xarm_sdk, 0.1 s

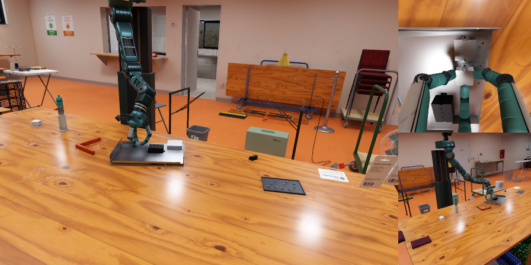R 506 245 35, 1 -1 -100, -94 33 -1, 31, tips 0 -26 151, 24 14 152, -16 9 149. Base. Camera 1564 664 494, -93 -11 -34, -14 99 5
arm.set_servo_cartesian([506.4, 245.2, 34.5, -179.6, -0.2, -109.3])
arm.set_gripper_position(181)
arm.move_thumb(0.0, -26.3, 151.4)
arm.move_index(23.9, 13.8, 151.6)
arm.move_middle(-15.7, 9.1, 148.8)
base.move(0.0, 0.0, 0.0)

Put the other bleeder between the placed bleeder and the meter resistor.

arm.set_servo_cartesian([507.2, 242.9, 33.3, -179.8, -0.4, -109.5])
arm.set_gripper_position(217)
arm.move_thumb(0.0, -27.8, 151.4)
arm.move_index(24.4, 14.5, 151.5)
arm.move_middle(-22.0, 12.7, 150.6)
base.move(0.1, 0.0, 0.0)
